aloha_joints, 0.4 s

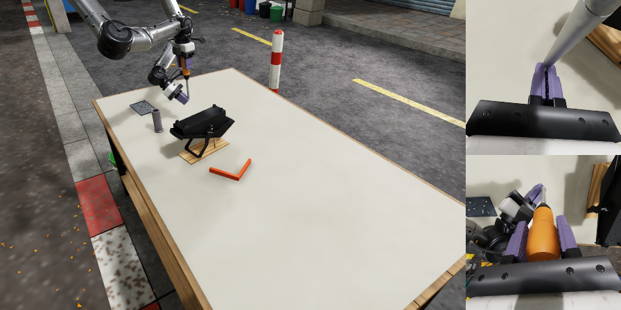R joints 49 12 -87 100 50 -91 11, 361 47 305, 0 1 -100, 97 -24 0, 37. L joints 19 14 -89 82 -28 -81 110, 343 44 126, 72 20 -66, 27 -96 0, 2. Torso joints 636. Base. Camera 1166 -1004 788, -37 70 -61, 88 47 0
[0.335, 0.251, -1.551, 1.425, -0.486, -1.415, 1.920, 0.02, 0.857, 0.202, -1.521, 1.753, 0.868, -1.587, 0.195, 0.39, 0.636, 0.000, 0.000, 0.000]

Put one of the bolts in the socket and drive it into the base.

[0.335, 0.251, -1.552, 1.424, -0.489, -1.416, 1.920, 0.18, 0.857, 0.202, -1.522, 1.754, 0.866, -1.586, 0.196, 0.00, 0.636, 0.000, 0.000, 0.000]
